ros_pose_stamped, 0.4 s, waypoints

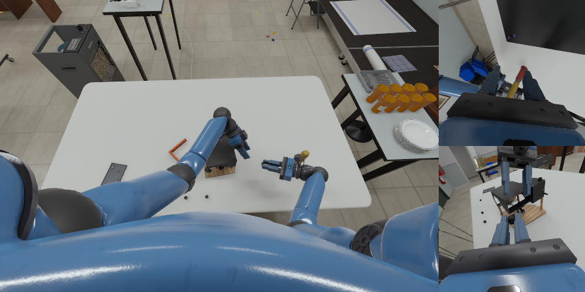R 425 -181 191, 24 94 -25, 96 -26 -5, 16. L 473 -90 207, -34 -56 -76, 93 -7 -36, 49. Base. Camera 94 6 977, 46 4 -89, 9 -100 0
right_pose: {position: {x: 0.4250, y: -0.1809, z: 0.1912}, orientation: {x: -0.637, y: -0.470, z: -0.474, w: 0.385}}
right_gripper: {position: 0.0156}
left_pose: {position: {x: 0.4729, y: -0.0896, z: 0.2070}, orientation: {x: 0.647, y: 0.678, z: -0.341, w: 0.077}}
left_gripper: {position: 0.0489}
base: {forward: 0.0000, left: 0.0000, turn_left: 0.000}

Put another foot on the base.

right_pose: {position: {x: 0.4305, y: -0.1703, z: 0.2056}, orientation: {x: -0.612, y: -0.453, z: -0.503, w: 0.409}}
right_gripper: {position: 0.0000}
left_pose: {position: {x: 0.4604, y: -0.0952, z: 0.2027}, orientation: {x: 0.672, y: 0.639, z: -0.362, w: 0.098}}
left_gripper: {position: 0.0529}
base: {forward: -0.0001, left: 0.0001, turn_left: 0.000}
